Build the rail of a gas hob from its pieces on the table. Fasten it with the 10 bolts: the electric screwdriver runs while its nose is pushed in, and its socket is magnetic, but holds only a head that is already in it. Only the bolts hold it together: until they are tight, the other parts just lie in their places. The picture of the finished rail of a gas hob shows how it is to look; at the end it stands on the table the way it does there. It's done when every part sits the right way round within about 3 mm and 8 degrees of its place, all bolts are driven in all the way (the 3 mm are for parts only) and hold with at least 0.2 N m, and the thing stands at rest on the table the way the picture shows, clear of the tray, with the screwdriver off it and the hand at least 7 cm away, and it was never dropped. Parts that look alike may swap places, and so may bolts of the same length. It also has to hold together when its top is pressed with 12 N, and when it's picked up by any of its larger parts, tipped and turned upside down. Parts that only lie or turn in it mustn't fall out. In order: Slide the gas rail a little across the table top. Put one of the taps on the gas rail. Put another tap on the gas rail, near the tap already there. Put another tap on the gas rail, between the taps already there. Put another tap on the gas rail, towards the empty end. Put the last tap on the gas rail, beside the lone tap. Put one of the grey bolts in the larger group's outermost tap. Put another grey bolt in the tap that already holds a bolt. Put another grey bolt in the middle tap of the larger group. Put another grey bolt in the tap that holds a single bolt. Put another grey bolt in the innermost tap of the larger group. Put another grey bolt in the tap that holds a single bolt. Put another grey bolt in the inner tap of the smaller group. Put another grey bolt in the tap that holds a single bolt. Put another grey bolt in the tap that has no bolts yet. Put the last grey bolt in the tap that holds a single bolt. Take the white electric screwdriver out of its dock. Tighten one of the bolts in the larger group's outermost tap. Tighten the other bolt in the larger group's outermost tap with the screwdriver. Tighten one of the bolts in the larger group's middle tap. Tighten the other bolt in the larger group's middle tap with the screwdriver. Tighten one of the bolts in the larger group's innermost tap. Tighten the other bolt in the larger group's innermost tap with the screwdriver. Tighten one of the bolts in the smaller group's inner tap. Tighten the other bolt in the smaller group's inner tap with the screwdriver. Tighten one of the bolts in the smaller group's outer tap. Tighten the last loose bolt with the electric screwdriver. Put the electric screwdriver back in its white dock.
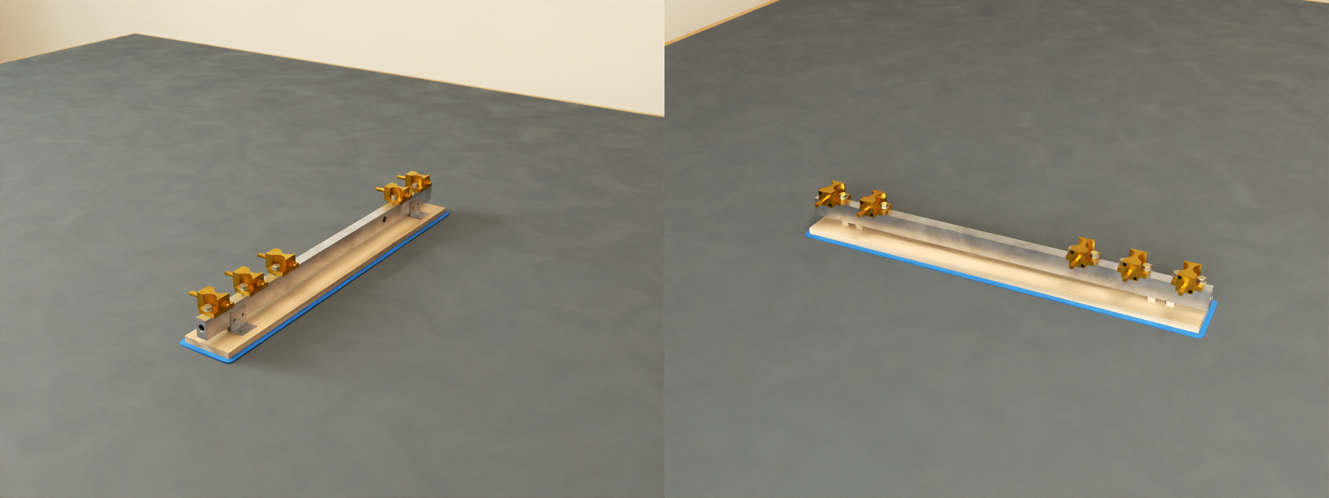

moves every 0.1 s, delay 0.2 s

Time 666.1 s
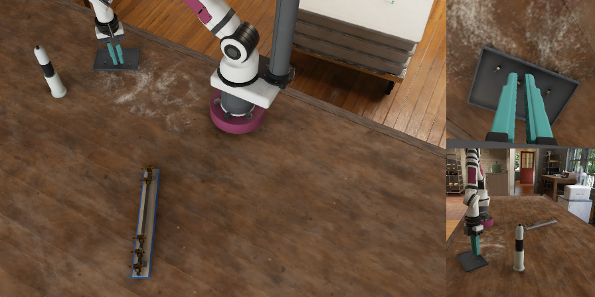C557 R411769513501600501404501472009

R500503500500500500540
R500499498500500500540
R500494497500500500540
R501492498500500500540
